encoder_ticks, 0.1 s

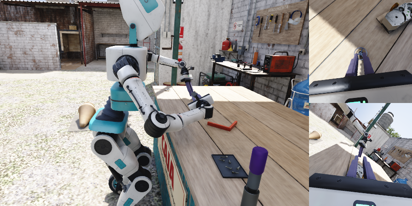R joints 36 45 -50 98 -36 51 -119, 439 -12 150, 0 100 0, 87 0 50, 17. L joints 85 78 -96 88 -68 57 -36, 510 404 45, 32 -39 -86, -63 -77 11, 17. Torso joints 272. Base. Camera 166 -1172 479, 2 95 -31, 100 -2 3
2455,2555,1481,3158,1636,2624,697,17,3016,2933,950,3052,1277,2691,1637,17,272,0,0,2048

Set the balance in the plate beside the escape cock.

2455,2555,1481,3158,1636,2624,697,17,3010,2926,949,3048,1278,2685,1636,17,272,0,0,2048
